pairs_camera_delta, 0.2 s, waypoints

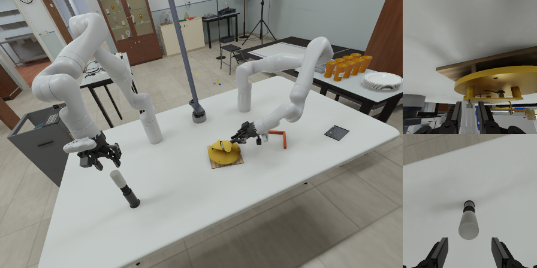R -350 113 694, 13 77 63, -98 17 0, 60. L 183 26 1014, -69 39 60, -27 64 -72, 24. Camera 749, -14 -77 -63

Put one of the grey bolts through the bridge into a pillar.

R: position x=+0 y=+0 z=+0 | L: position x=+0 y=+0 z=+0 rotation rx=+0.0 ry=-0.1 rz=+0.0 grip=+1
